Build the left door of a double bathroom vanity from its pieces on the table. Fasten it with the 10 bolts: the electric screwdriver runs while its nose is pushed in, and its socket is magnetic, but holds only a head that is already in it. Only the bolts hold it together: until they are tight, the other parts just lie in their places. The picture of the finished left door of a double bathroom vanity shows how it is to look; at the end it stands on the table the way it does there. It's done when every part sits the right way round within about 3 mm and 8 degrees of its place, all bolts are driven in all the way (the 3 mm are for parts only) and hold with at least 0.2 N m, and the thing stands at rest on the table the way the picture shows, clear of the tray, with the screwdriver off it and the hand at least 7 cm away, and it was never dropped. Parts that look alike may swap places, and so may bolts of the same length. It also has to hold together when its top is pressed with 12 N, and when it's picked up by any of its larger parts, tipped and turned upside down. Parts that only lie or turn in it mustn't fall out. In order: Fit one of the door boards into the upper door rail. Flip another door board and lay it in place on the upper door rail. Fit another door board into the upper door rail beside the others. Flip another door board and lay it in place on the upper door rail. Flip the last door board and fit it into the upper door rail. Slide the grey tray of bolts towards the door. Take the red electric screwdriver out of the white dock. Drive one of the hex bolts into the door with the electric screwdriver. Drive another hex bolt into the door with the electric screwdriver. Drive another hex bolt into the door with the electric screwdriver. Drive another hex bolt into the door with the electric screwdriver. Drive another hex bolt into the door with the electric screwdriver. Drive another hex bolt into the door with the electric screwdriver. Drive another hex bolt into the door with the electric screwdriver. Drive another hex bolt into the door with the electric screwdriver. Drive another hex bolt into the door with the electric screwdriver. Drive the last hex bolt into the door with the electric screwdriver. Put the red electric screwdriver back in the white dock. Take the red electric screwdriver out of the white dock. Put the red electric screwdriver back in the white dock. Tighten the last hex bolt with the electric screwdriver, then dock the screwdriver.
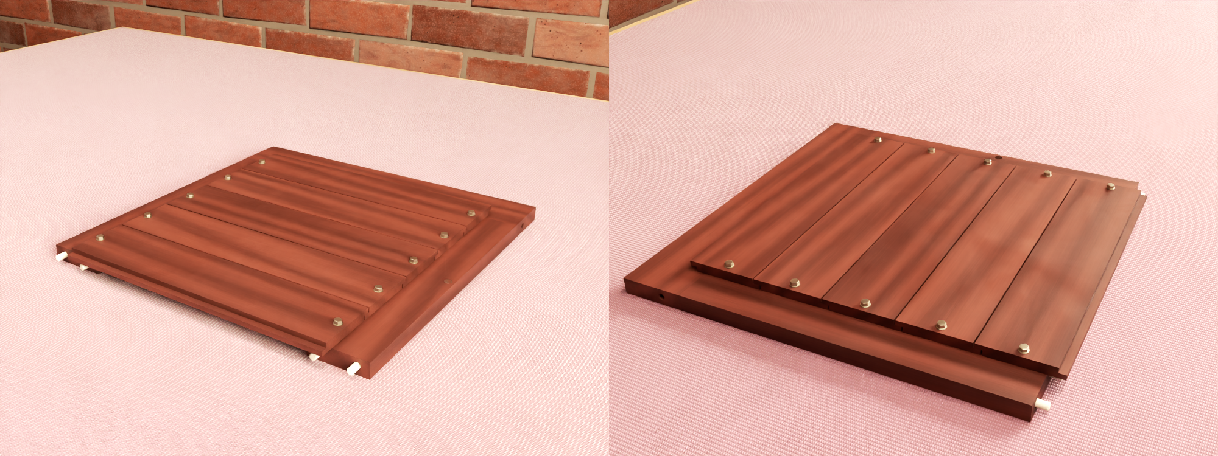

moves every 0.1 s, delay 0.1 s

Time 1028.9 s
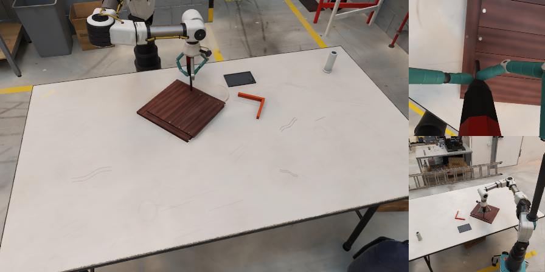C549 R485731545496600500414497449017t500488668i513501667m495518668e407647511

Rt500505497i492500496m502487497
Rt500506497i490498495m503487496
Rt500507497i490498495m504487496
Ri492499496
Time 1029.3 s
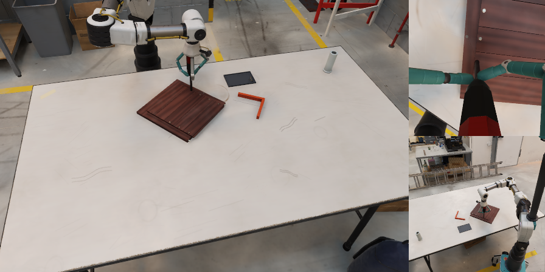C549 R485731545496600500414497449016t500488667i513500667m495518668e407647511

Rt500506497m502488496
Rt500504498i494500497m501488497
Ri495502498m499488498
Rt500503498m498488498
Ri495502498
